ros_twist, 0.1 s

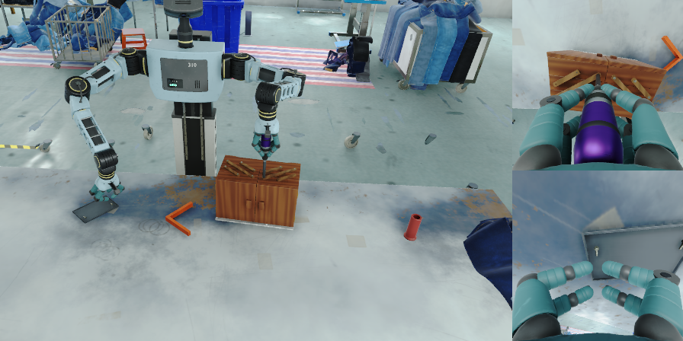R 464 -278 786, -18 -18 -97, 69 -72 0, 10, tips 19 -13 110, 19 13 110, -19 13 109, -19 -13 109. L 525 345 1077, -1 1 -100, 0 -100 -1, 7, tips 19 12 130, 19 -12 130, -19 -5 128, -19 5 128. Base. Camera 1777 289 1832, -83 2 -56, -1 100 5

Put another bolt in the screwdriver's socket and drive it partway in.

right_twist: {linear: {x: 0.000, y: 0.000, z: 0.000}, angular: {x: 0.00, y: 0.00, z: 0.00}}
right_gripper: {position: 0.010}
right_thumb: {thumb_x: 0.000, thumb_y: 0.000, thumb_z: 0.000}
right_index: {index_x: 0.000, index_y: 0.000, index_z: 0.000}
right_middle: {middle_x: 0.000, middle_y: 0.000, middle_z: 0.000}
right_ring: {ring_x: 0.000, ring_y: 0.000, ring_z: 0.000}
left_twist: {linear: {x: 0.001, y: 0.001, z: 0.051}, angular: {x: 0.00, y: 0.00, z: 0.00}}
left_gripper: {position: 0.000}
left_thumb: {thumb_x: 0.000, thumb_y: 0.000, thumb_z: 0.000}
left_index: {index_x: 0.000, index_y: 0.000, index_z: 0.000}
left_middle: {middle_x: 0.000, middle_y: 0.000, middle_z: 0.000}
left_ring: {ring_x: 0.000, ring_y: 0.000, ring_z: 0.000}
cmd_vel: {linear: {x: 0.000, y: 0.000}, angular: {z: 0.00}}
